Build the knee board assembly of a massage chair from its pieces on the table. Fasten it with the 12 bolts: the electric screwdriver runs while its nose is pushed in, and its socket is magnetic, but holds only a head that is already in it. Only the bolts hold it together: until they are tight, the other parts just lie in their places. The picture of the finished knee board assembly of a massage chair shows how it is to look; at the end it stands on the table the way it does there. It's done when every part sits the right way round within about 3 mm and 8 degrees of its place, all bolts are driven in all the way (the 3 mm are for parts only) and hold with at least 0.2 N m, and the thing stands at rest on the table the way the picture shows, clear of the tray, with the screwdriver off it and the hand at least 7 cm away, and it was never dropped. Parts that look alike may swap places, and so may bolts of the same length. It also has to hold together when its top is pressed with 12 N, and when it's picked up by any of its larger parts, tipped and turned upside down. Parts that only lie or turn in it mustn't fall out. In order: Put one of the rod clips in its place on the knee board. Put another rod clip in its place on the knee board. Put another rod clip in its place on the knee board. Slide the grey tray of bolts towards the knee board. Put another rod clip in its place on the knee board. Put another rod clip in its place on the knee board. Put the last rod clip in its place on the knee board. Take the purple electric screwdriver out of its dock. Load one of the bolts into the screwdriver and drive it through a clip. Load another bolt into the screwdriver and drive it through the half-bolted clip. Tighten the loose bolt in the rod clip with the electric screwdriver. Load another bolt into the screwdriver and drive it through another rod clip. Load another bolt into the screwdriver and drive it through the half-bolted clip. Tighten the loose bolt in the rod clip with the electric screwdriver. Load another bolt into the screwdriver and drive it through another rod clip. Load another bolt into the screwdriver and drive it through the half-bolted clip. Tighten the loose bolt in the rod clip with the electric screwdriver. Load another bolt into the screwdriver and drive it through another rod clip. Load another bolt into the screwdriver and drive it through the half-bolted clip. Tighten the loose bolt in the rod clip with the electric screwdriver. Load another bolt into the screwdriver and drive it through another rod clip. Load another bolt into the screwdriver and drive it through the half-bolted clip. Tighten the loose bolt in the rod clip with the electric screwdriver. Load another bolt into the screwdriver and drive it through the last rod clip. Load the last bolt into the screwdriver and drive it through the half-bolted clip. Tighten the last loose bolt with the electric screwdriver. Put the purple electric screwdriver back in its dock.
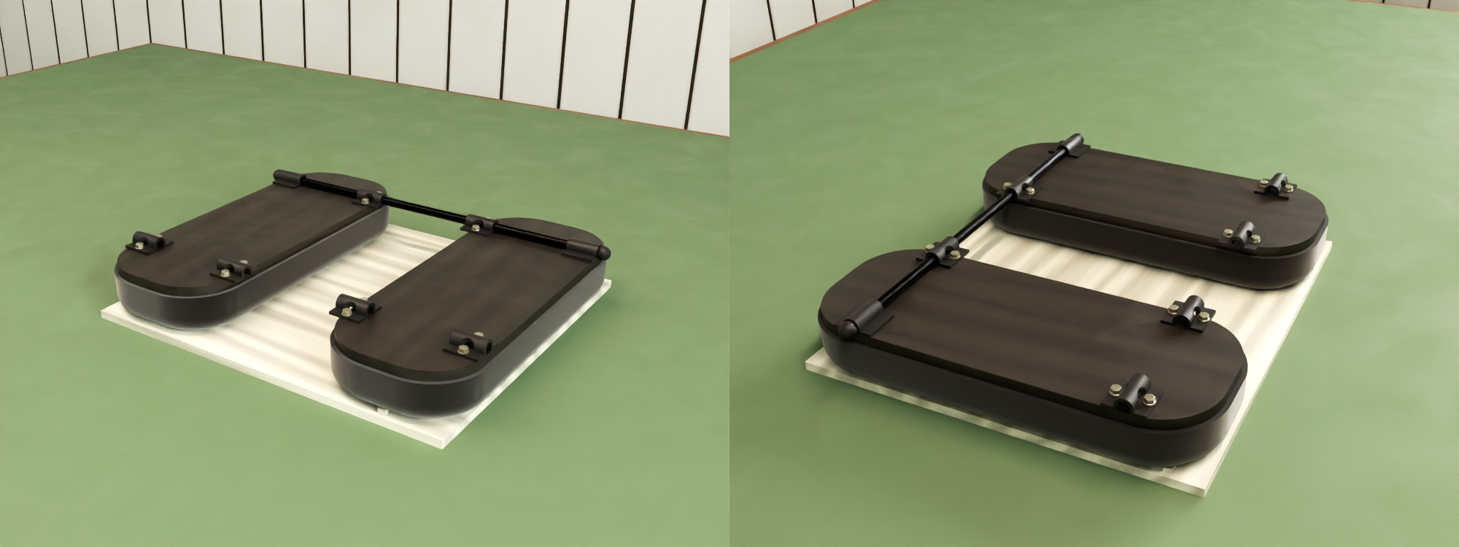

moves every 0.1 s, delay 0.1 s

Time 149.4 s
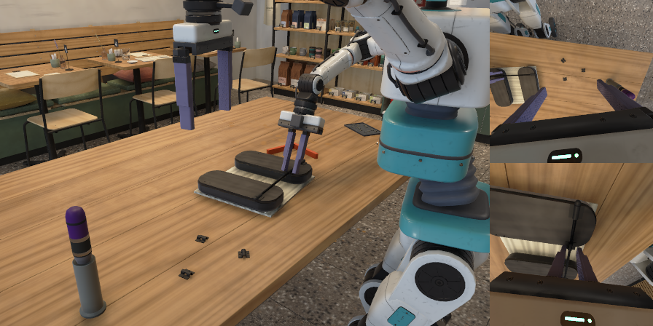C524 R532628526477590464585500447025e599546601 L481559438501600500456500410128e528493379

hold
hold
R500500500
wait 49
R499500501
R497501502
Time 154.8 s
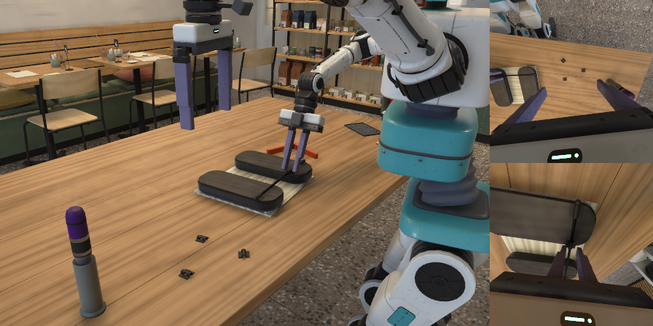C524 R532627526477590464585500447025e599546601 L481559438501600500456500410128e528493379

R495502502
R497503502
R499504502
hold
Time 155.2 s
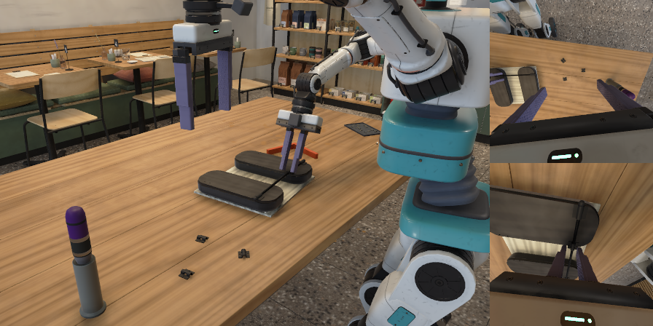C524 R531628527477590464585500447025e598547601 L481559438501600500456500410128e528493379

hold
R500501500
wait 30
R501500499
R502498497
R503498497
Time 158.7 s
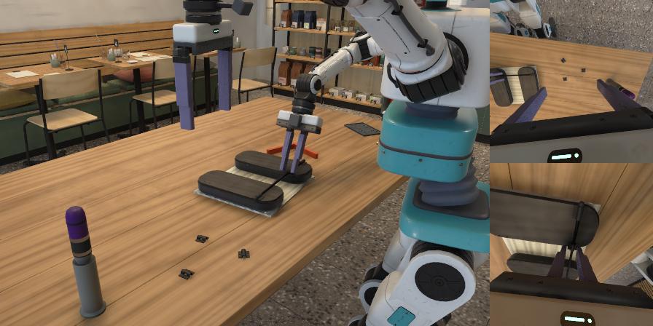C524 R531628526477590464585500447025e599547601 L481559438501600500456500410128e528493379

R503501498
R502503500
R501502500
hold
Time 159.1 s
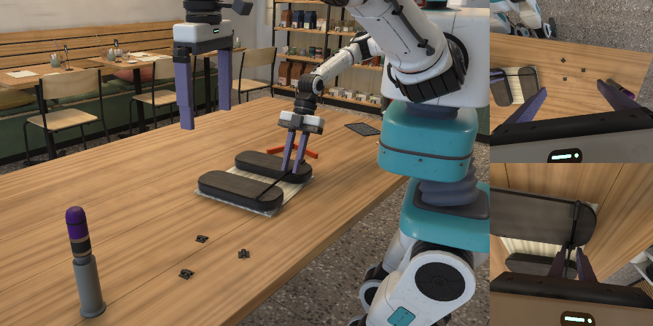C524 R532628526477590464585501447025e599547601 L481559438501600500456500410128e528493379

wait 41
R500500500
R500497500
R500495500
hold
hold
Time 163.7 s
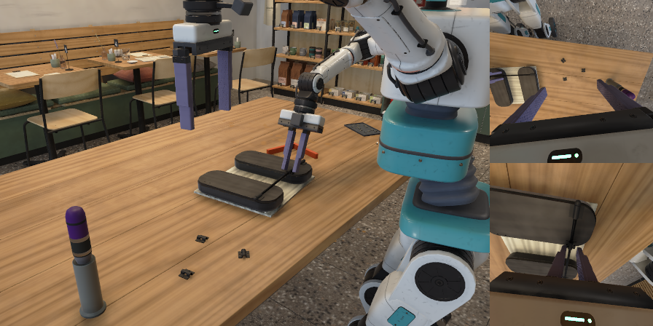C524 R532627526477590464585500447025e599546601 L481559438501600500456500410128e528493379

hold
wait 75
R500497501500500500496
R501489503
R504482512501501500500
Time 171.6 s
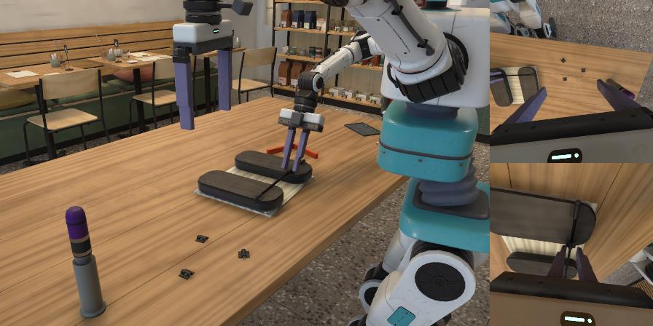C524 R532625527477590464585500447025e600545602 L481559438501600500456500410128e528493379

R508480526503504498506e517483509
R514482537504507496500
R519486542506511495500
R523489543506514495500
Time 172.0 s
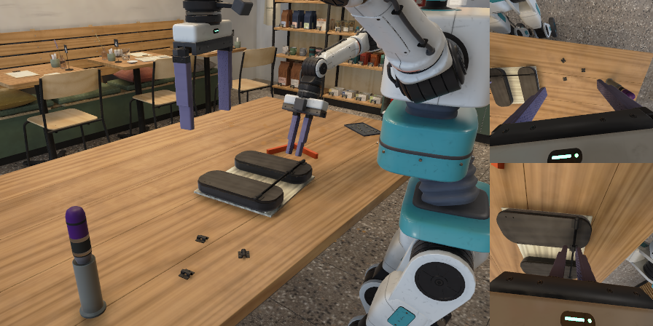C524 R538617541477593472579500438021e610539606 L481559438501600500456500410128e528493379

R526491543506515494500
R529492542506514493500e532488505
R531493541506514493500 Le500500500
R534495539506515493500e533493502
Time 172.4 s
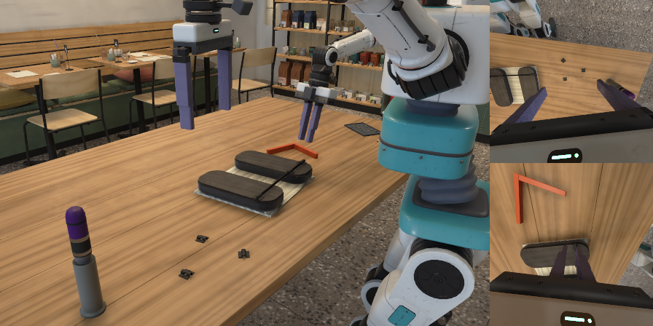C524 R550613559481597485563500423021e625535609 L481559438501600500456500410128e527492379

R536496537505515492500
R537495535505515492500
R540499532504515491500
R541500530504515492500
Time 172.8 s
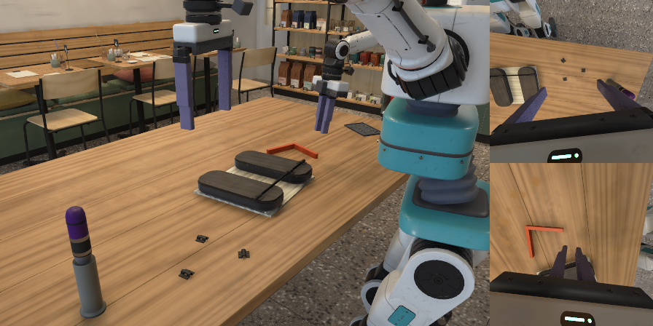C524 R566612575490599495544500410021e641533608 L481559438501600500456500410128e527492379

R543502528503515492500
R545503526503515493500
R546503522502515495500e545505485
R547503519501515498500
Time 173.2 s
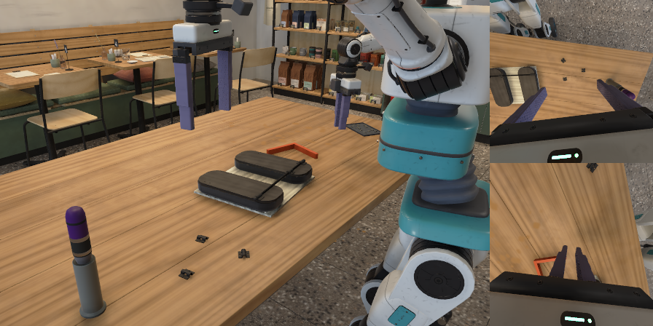C524 R585613586498600500522500403021e659534604 L481559438501600500456500410128e527493379

R548504517500515499500e553506473
R548506514500515500500
R548509511500514499500e546504465
R548511509500514499500 Le500496500
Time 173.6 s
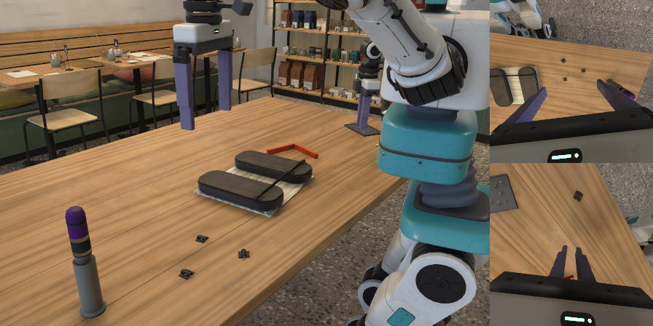C524 R606616593498600500500500400021e681535590 L481559438501600500456500410128e528494379

R548515505500515499500e538500460
R547518503500514499500 Le499497499
R543520500500512500500e527501463
R536521499501509500500
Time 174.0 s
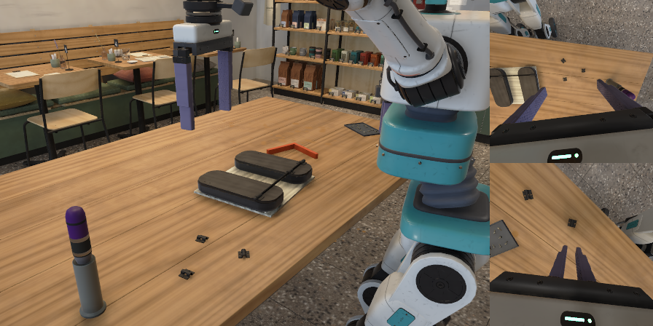C524 R627623595499600500479500402021e696533573 L481559438501600500456500410128e528493379

R526523497500505500500
R516520497500502499500
R508518498e500503500
R503512500 Le499497499
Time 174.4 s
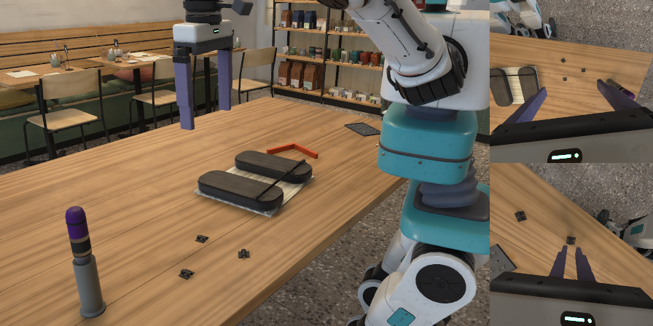C524 R635632593499600500475500403021e699534569 L481559438501600500456500410128e528494379

Re499502501
R500501500
hold
hold
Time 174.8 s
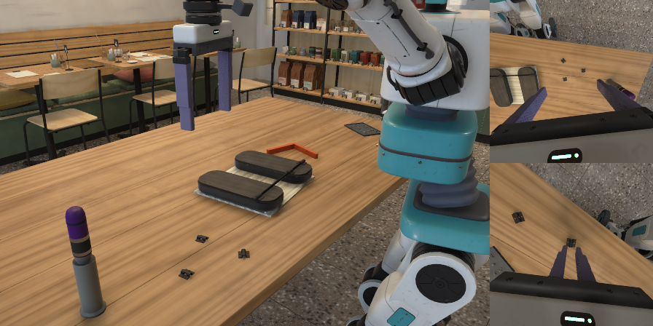C524 R635634594499600501475500403021e699534569 L481559438501600500456500410128e528494379

hold
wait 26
R501503500
R504509501
R507514501
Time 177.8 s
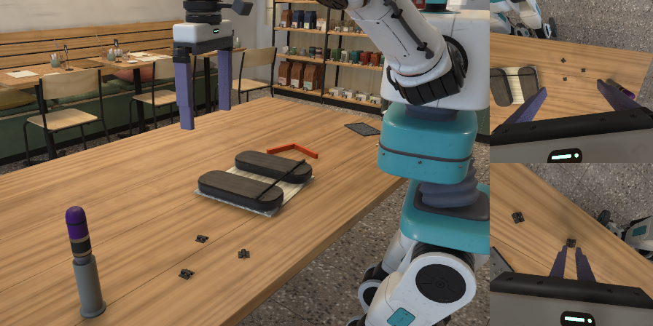C524 R635635594500600501475500403021e699534569 L481559438501600500456500410128e528494379

R505515501
R502512500
hold
R500501500
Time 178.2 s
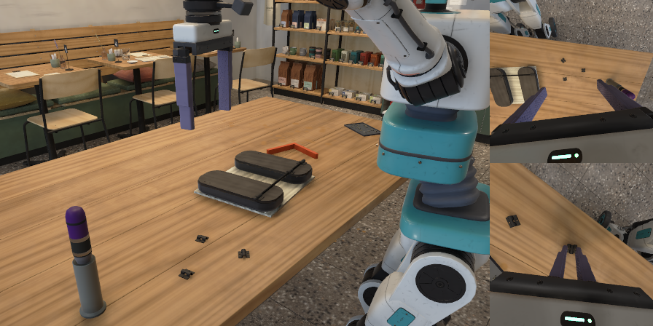C524 R637640594500600500475500403021e698535570 L481559438501600500456500410128e528494379

R500500500500501500479
hold
R500500500500500500500
hold
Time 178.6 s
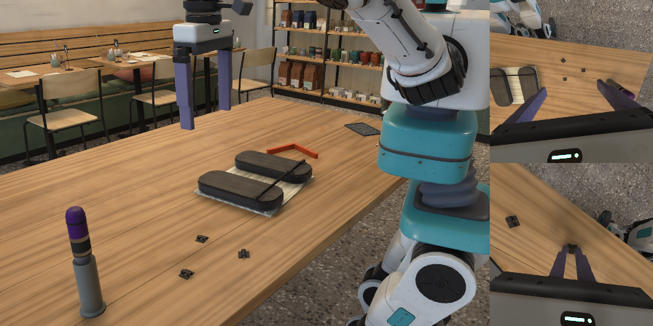C524 R637640594500600500474500403021e698535571 L481559438501600500456500410128e528494379

hold
hold
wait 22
R500498500
R500491500e504500493
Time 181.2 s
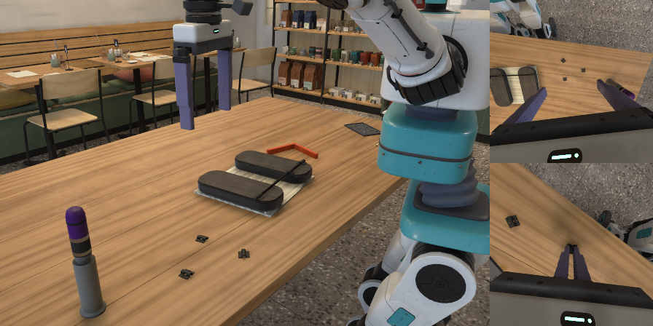C524 R637640594500600501474500403010e698535571 L481559438501600500456500410128e528494379

R497482500 Le500500500
R488473500500498500500
R478468500500496500500
R468469499500493500500
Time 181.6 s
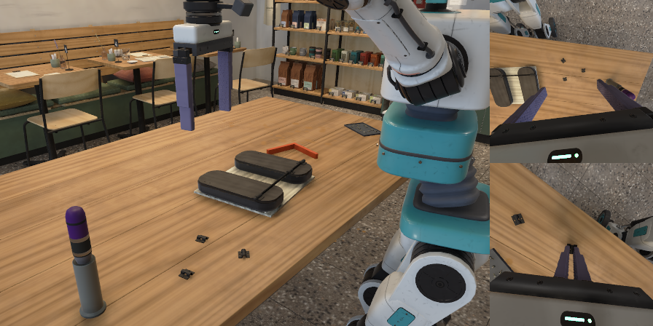C524 R635633594499600501475501403010e699535568 L481559438501600500456500410128e528494379

R460474496500491500500
R455478493499489500500
R453482490499488500500
R453486488500488500500
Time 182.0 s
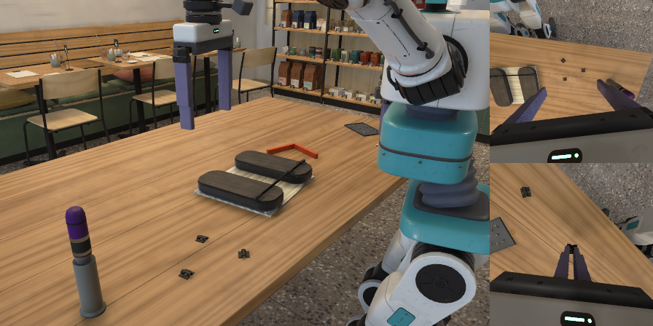C524 R616620591499600500490500400010e687535585 L481559438501600500456500410128e528494379

R453490486500488500500
R454492484500488501500
R455493482500488501500
R455492481500488501500
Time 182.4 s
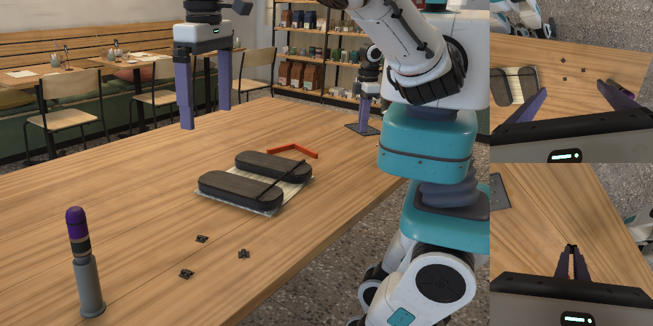C524 R596616585499600501509501400010e666536601 L481559438501600500456500410128e528494379

R455492479499488500500
R455494477499488500500e441495518
R456496475500488501500
R458497473500488501500e442495507
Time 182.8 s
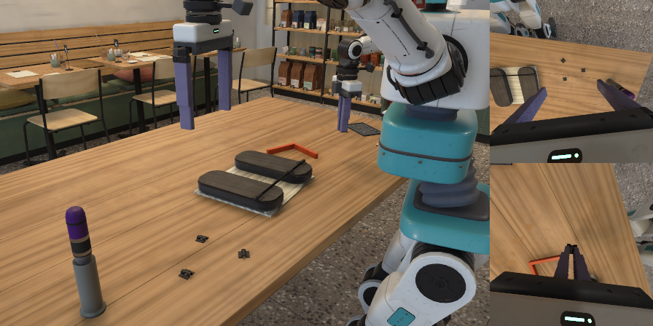C524 R576613575500600500527500404010e640534609 L481559438501600500456500410128e528493379

R460497472500487501500 Le501504500
R460498471500487501500e444496497
R461500469499488500500 Le501502501
R461500467499488501500e446496488
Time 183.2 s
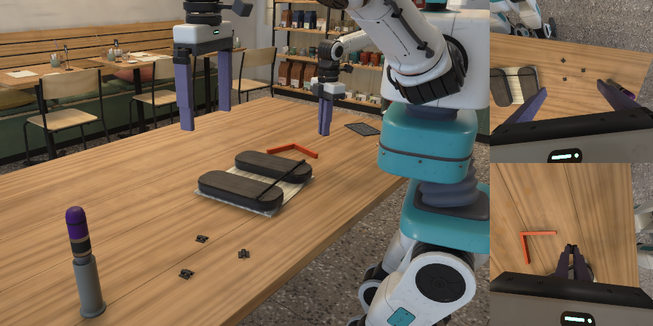C524 R559611562499600500545500410010e614533607 L481559438501600500456500410128e528493379

R464501466500488501500
R464500464500488501500
R465503462500488501500
R467503462500488501500
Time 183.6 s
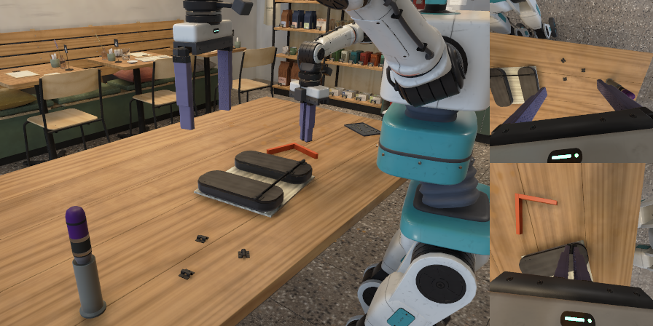C524 R543612547500600500560500420010e592533599 L481559438501600500456500410128e528494379

R469503461499488501500e459501472
R470504459499488501500
R472506458500488501500
R474507457500488501500
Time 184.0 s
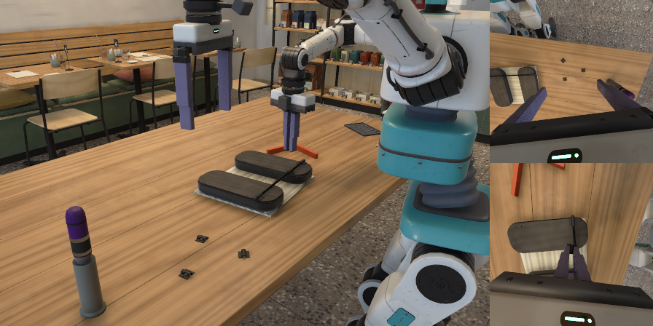C524 R531614531500600500572500431010e578534589 L481559438501600500456500410128e528494379

R476508458499489501500
R480509460499491500500
R483509463500493501500e479505467
R487510470500496501500
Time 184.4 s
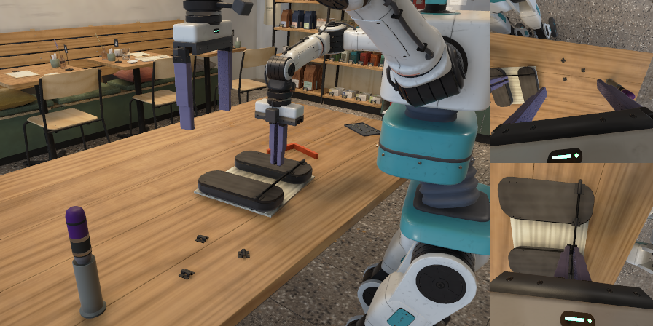C524 R520618511500600499583499445010e563538569 L481559438501600500456500410128e528494379

R491511479500498501500
R495511488
R498510495
hold
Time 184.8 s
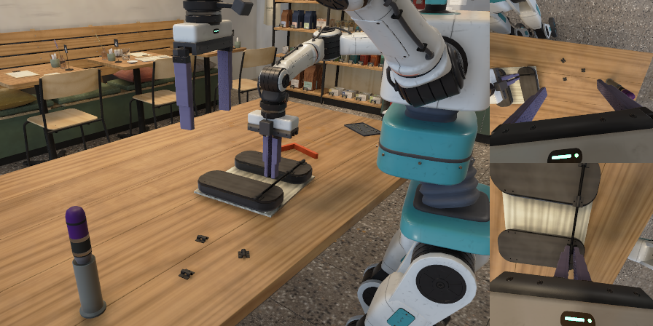C524 R517622503499600500585500447010e560541563 L481559438501600500456500410128e528494379

R500502500
R500500500
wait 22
R501502502
R503505504499500500500
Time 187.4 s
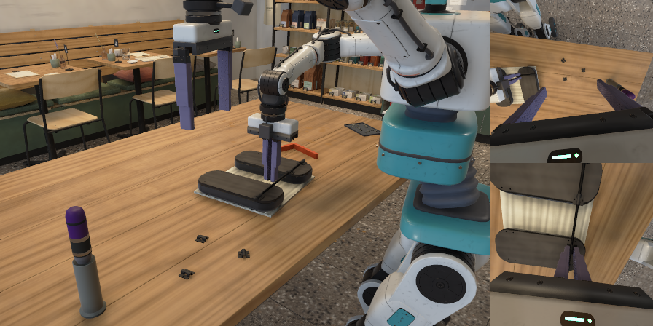C524 R517623503499600500585501447010e560542563 L481559438501600500456500410128e528494379

R504509506
R504510508
R503510506
R501508502
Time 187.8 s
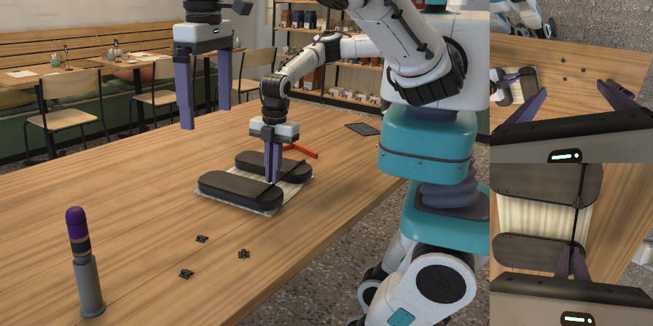C524 R518627506499600499585500447010e562544566 L481559438501600500456500410128e528494379

R500506500
hold
hold
hold
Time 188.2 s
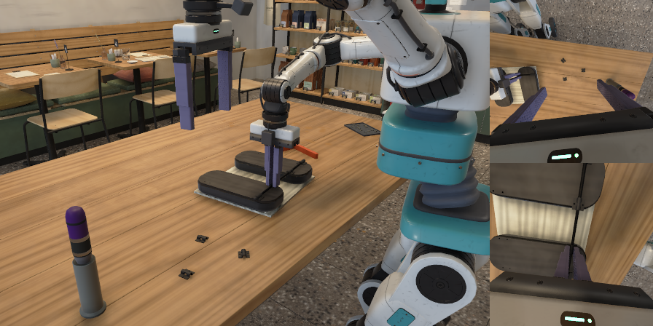C524 R518629506499600499585500447010e562545566 L481559438501600500456500410128e528494379

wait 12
R500501500
hold
R500501500500500500514
R500501500500500500510
hold
hold
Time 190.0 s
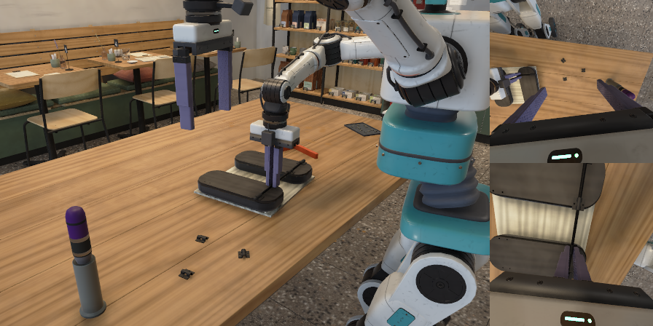C524 R518629506499600499585500447010e562545566 L481559438501600500456500410128e528494379

hold
hold
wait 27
R500500500500500500505
R500499499497500502500
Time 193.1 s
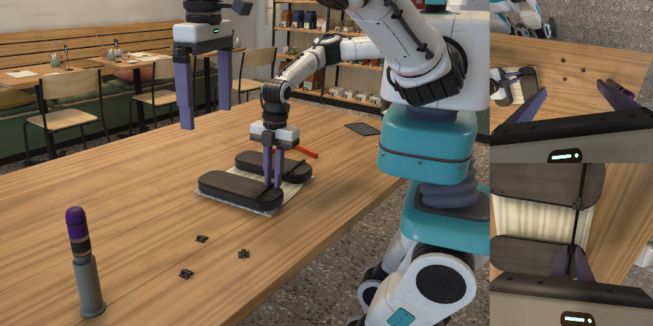C524 R518630506499600499585500447020e562545566 L481559438501600500456500410128e528494379

R498497499492500505500
R497498499488500508500e517502527
R498499498486500509500
R498499498485500510500
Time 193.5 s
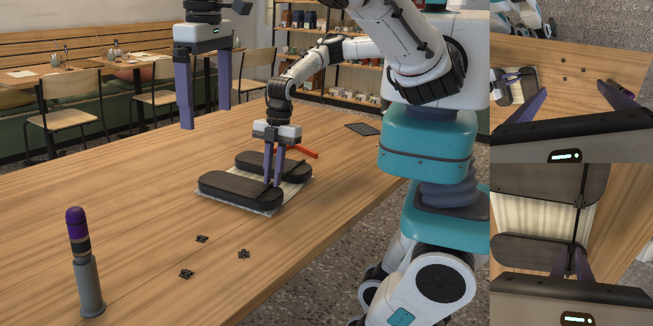C524 R518629505489598483585501447026e568546576 L481559438501600500456500410128e528494379

R497499498484500510500
R498500499486500508500
R499502500491500505500
R499502500496500503500
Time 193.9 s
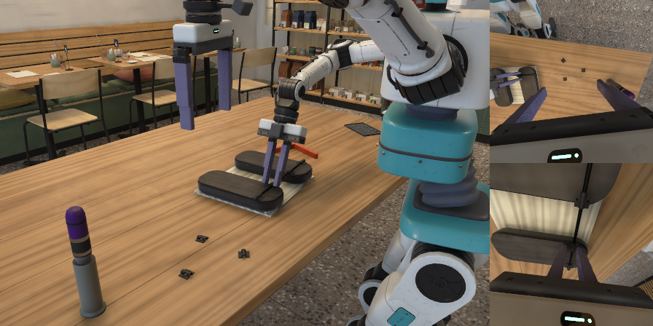C524 R517628505478591465585500447025e578552586 L481559438501600500456500410128e528494379

hold
hold
R500502500
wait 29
R501501499
R503499497
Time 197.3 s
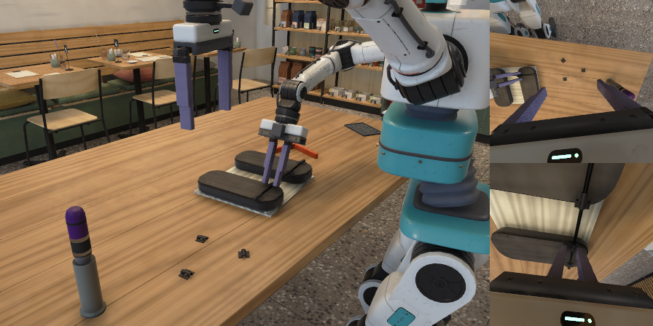C524 R517628505476590464585501447025e579552586 L481559438501600500456500410128e528494379

R504499496
R503501498
R502503499
hold
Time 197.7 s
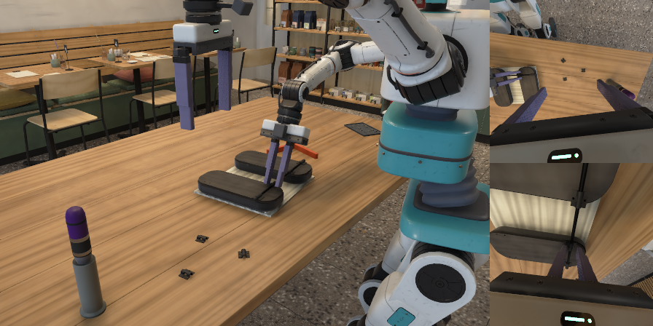C524 R518628504476590464585501447025e579552586 L481559438501600500456500410128e528494379

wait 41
R500501500
R500498501
R500496501
R500497500499500500500
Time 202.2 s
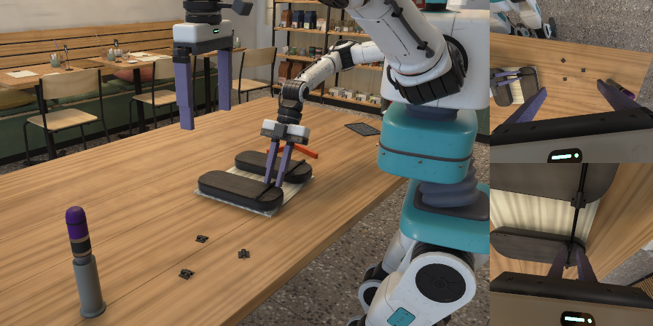C524 R518628504477590464585501447025e579552586 L481559438501600500456500410128e528494379

R500499500
hold
hold
hold
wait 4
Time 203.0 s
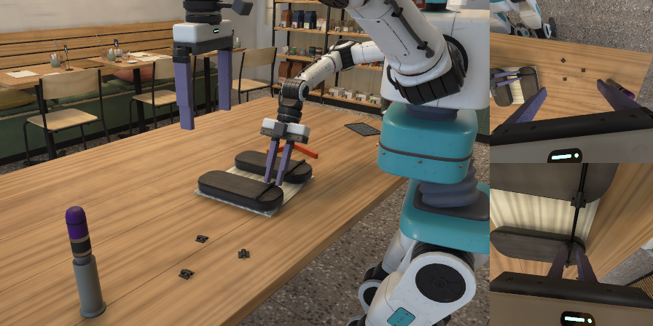C524 R518627504477590463585500447025e579552587 L481559438501600500456500410128e528494379

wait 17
R500500500502500499495
R500501501506500496500
R501501502509500494500
R501501502511500493505
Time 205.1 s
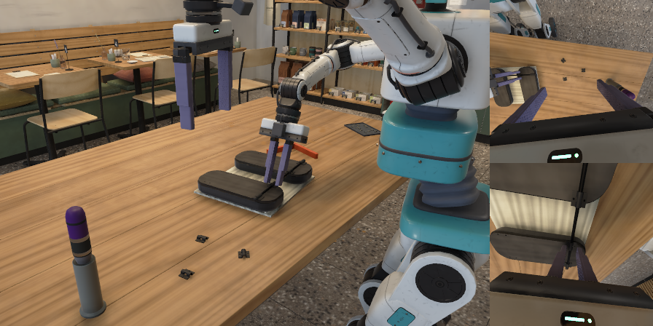C524 R518628504481594470585500447020e575550583 L481559438501600500456500410128e528494379

R501502502513500492500
R500502502513500492500
R500501502512500492500e479488474
R500501502512500493500
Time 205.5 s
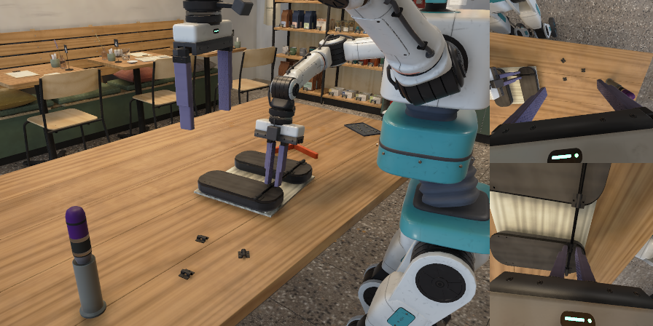C524 R518629505493599488585500447020e566546573 L481559438501600500456500410128e528494379

R501501502510500494500
R501503501507500496500
R500503501504500498500
hold
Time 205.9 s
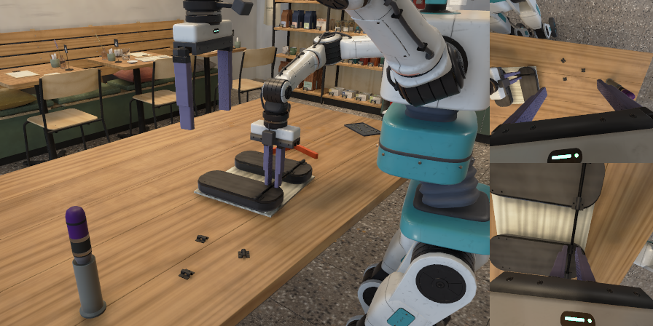C524 R519629505499600499585500447020e562544566 L481559438501600500456500410128e528494379

hold
R500500500500500500480
hold
hold
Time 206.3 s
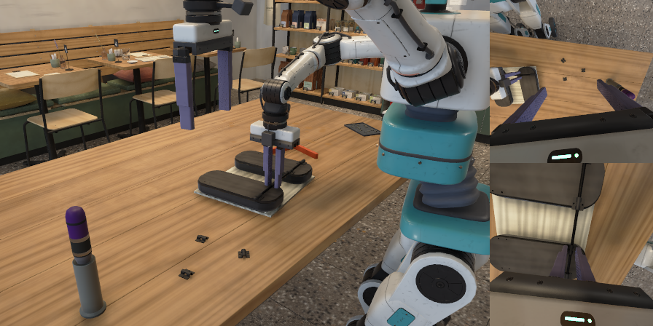C524 R519630506499600500585500447014e561544565 L481559438501600500456500410128e528494379

hold
hold
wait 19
R500494499
R500486499
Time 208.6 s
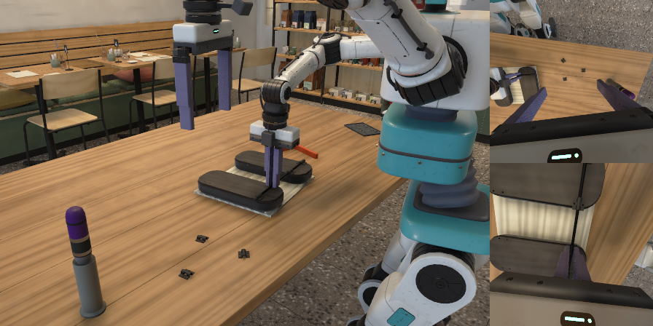C524 R518629505499600500585500447010e561544565 L481559438501600500456500410128e528494379

R499478508
R496472521
R493474533
R491479540
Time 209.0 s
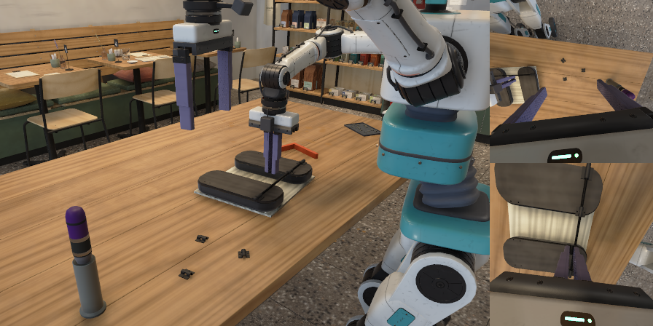C524 R517618513499600499585500447010e564538571 L481559438501600500456500410128e528494379

R490485546e515489523
R490489549
R490494550
R489499549
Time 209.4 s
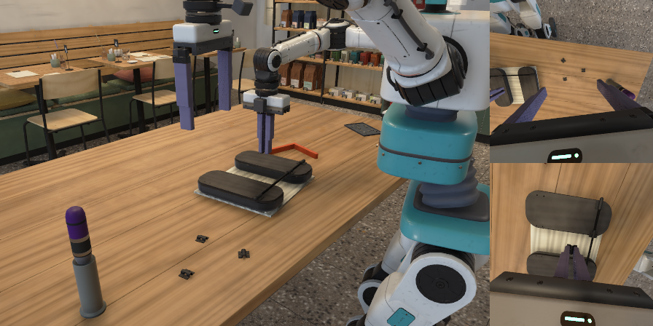C524 R513613531499600499585500447010e569535579 L481559438501600500456500410128e528494379

R490503548
R491505547e512500512
R492507544 Le499500500
R492511540
